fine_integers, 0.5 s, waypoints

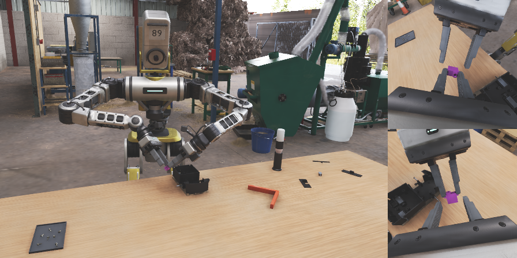R 465 27 134, 52 54 -67, 85 -40 34, 50. L 482 62 131, -7 -74 -66, -85 39 -34, 25. Base. Camera 1709 -30 643, -95 14 -28, 13 99 3
46486,2679,13378,-22092,-16437,-12149,4996,48241,6151,13097,11979,-22059,9339,2478,0,0,0

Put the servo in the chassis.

42521,-4801,17952,-22123,-18651,-10284,4996,45115,10296,11778,8844,-27908,5445,16,-1,10,3
